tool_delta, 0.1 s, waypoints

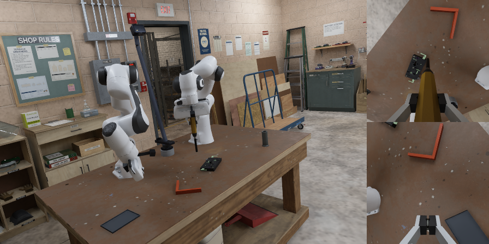R -263 463 1174, 27 88 40, 22 35 -91, 3. L 12 321 1448, 1 100 1, -100 1 -4, 28. Camera 643, -3 21 98, 99 13 0

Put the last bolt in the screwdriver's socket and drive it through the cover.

R548469514518510548502 L522520504500501500472
